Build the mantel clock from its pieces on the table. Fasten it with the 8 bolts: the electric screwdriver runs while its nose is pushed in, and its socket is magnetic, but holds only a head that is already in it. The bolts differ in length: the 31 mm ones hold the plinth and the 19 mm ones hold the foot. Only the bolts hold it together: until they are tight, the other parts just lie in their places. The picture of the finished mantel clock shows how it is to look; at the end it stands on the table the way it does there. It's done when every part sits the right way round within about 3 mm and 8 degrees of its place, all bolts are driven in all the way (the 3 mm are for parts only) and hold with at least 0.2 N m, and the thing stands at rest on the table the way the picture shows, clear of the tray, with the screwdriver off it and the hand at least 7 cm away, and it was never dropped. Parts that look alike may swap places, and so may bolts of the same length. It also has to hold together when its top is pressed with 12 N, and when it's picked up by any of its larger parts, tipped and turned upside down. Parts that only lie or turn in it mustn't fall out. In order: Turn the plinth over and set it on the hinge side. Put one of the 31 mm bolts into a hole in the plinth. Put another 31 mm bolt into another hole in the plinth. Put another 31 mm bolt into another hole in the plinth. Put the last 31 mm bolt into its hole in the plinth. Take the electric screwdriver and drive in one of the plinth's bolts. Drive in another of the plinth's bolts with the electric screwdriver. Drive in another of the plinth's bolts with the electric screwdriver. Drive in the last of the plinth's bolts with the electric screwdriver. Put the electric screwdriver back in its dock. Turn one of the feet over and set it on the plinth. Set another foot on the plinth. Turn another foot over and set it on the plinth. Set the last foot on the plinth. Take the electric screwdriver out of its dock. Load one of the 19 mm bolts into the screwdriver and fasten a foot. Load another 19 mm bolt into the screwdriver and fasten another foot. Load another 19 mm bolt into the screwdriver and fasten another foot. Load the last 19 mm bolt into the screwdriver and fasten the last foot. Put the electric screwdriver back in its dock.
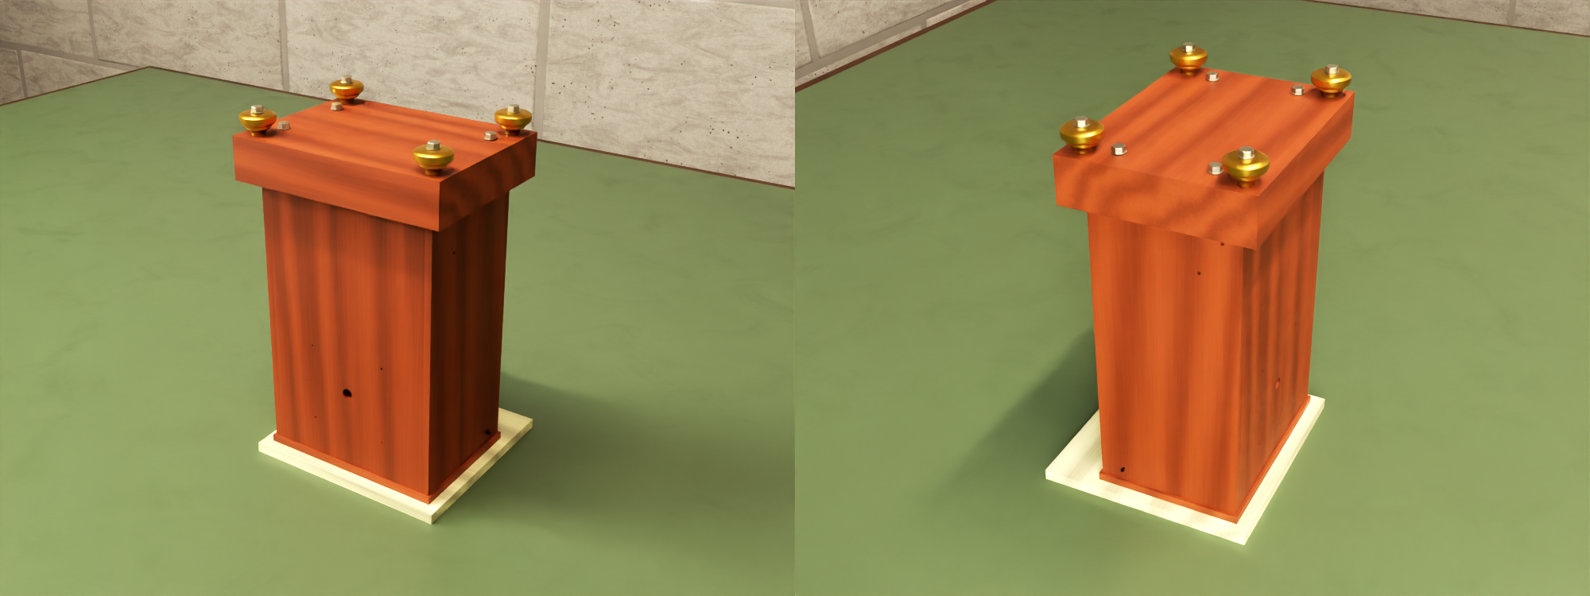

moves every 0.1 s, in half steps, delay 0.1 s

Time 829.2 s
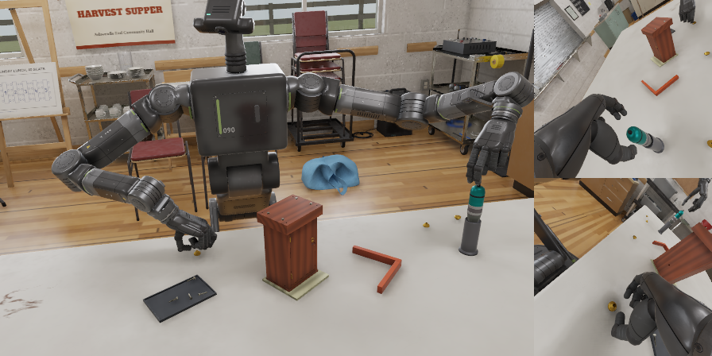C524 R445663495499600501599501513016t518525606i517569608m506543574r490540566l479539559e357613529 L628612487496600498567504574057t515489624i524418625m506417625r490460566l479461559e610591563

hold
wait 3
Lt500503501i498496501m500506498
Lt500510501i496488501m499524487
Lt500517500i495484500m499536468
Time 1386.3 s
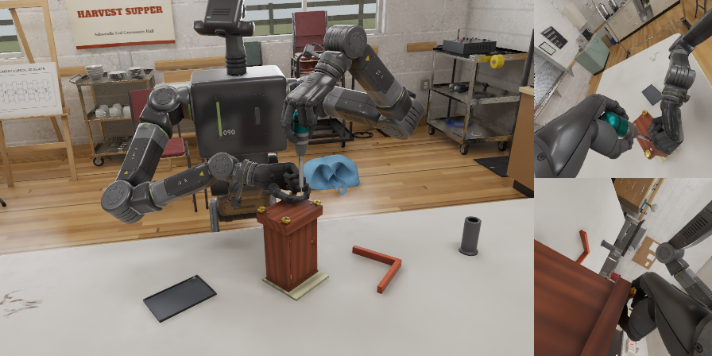C524 R517617472553520417584500554000t518542606i519552607m507544567r490542560l479540554e398628504 L517577473496600497583505555027t515474624i523431625m506431625r490457556l478458551e586582519

R480474526508498506500 Li499506499
R473474531514494512500 L496494503t501485496m500507498
R463480519521492515500 L496490503
R457490496528490521500 L496486507
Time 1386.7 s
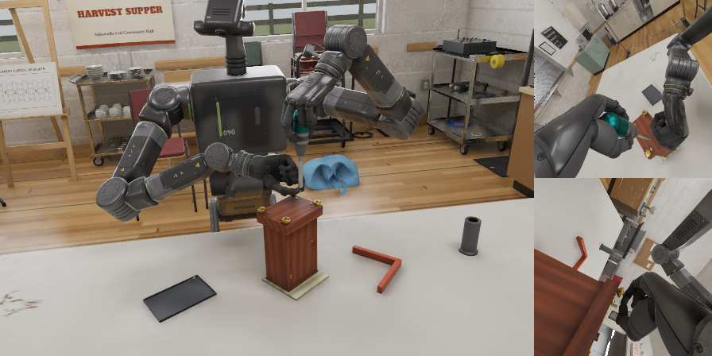C524 R513613477554529421583501556000t518542606i519552607m507544567r490542560l479540554e393620500 L517576473496600497583505555028t515474624i524432625m506431625r490457556l478458551e586581518

R461496462536488527500 L493482514498498499500
R470500435538488531500m500500501e494414463 L487482525498496499500t501486496
R480500425539488529500t500500499i500501500m500500502r500500502l500500501 L481494542500492500500
R489506434535488524500t500497500i500503500m500501503r500498503l500499503 L477506549500490500500e512496511
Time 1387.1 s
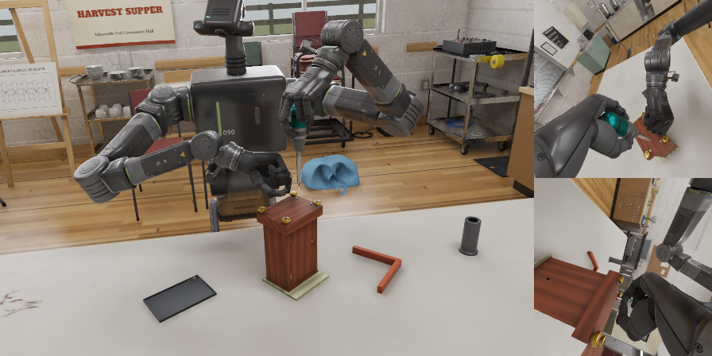C524 R505613469551554433579502562000t518542606i519552607m507544567r490542560l479540554e389605494 L515574476496600497583505556027t515473624i524431625m506431625r490457556l478458551e586580518

R494510454521492515500t499496501i499504501m500501504r500498504l501498503 L483516538
R498518479510496507500t500496501m500500502r500498503l500498503 L492518520501496498500m500508497
R498516495m500500502r500500502l500500502 L495514509
R499510502502500501500t500499500i500501500m500500502r500500502l500500501 L498508504
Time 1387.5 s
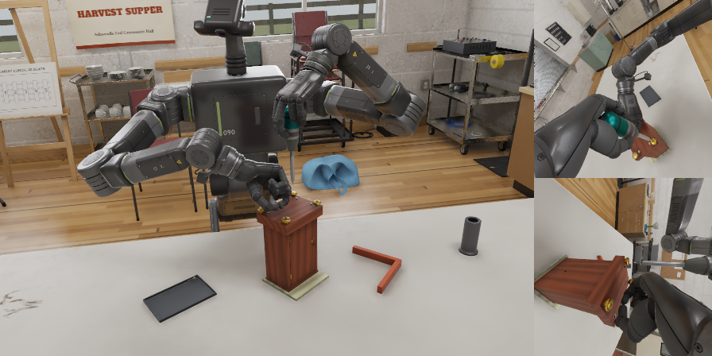C524 R504617459547571448574500567000t517538606i519556608m507545571r490539564l479538558e395600491 L512578483497600497579504561027t515473624i524431625m506431625r490457556l478458551e588581520

Rl500501501
Rr500501501 L499498502
R499498502m499499501 Li499507498
Rl500500501
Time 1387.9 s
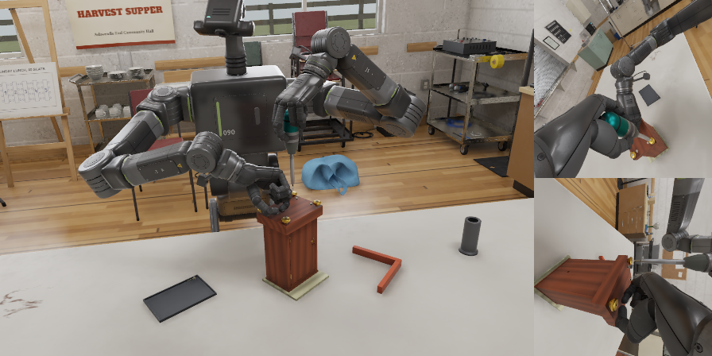C524 R504618459547571448574500567000t518537606i519557608m507545572r490540566l479539559e395601491 L512579483497600497579504561027t515473624i524431625m506431625r490457556l478458551e588581521

Rm500499501
Rm500500501 Lt502486496
Rm500500501
hold
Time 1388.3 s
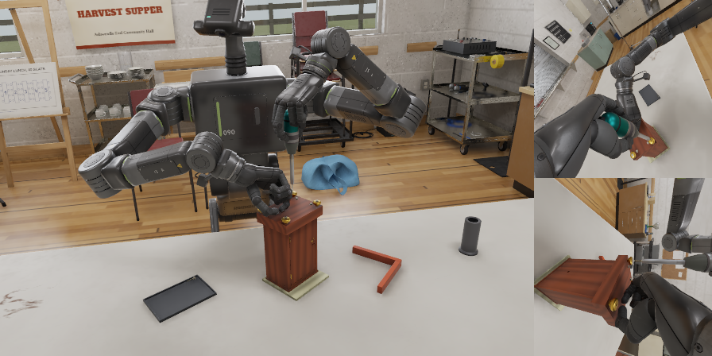C524 R504618459547571448574500567000t517537606i519557608m506544574r490540566l479539560e395601491 L512579483497600497579504561027t515474624i524432625m506431625r490457556l478458551e588581521

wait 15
Lm500507498
Lt501485496
hold
hold
hold
hold
hold
hold
hold
hold
hold
hold
hold
hold
hold
hold
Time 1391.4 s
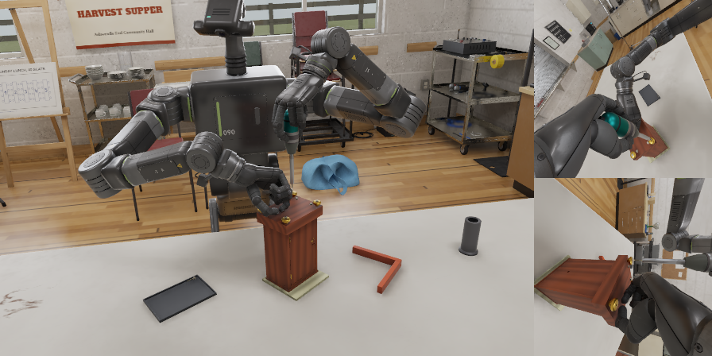C524 R504618459547571448574500567000t517537606i519557608m506544574r490540566l479539560e395601491 L512579483497600497579504561027t515474624i524432625m507431625r490457556l478458551e588581521

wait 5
L499498502
L499500502
L501502503
hold
L499498502
